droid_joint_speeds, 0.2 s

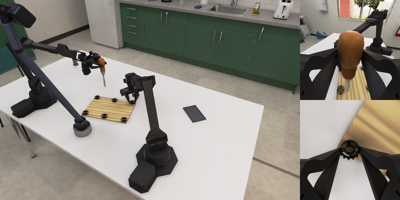R joints 50 32 82 0 65 -4, 369 -98 781, 0 0 -100, -81 59 0, 37. L joints 52 -9 117 105 27 69, 285 40 1063, 20 -96 -17, -98 -21 1, 37. Camera -491 -757 1633, 68 40 -62, 52 -86 0

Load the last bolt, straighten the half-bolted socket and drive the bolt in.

[0.00, 0.00, 0.00, 0.00, 0.01, 0.26, 0.50, 0.00, 0.00, 0.00, 0.00, 0.00, 0.00, 0.52]
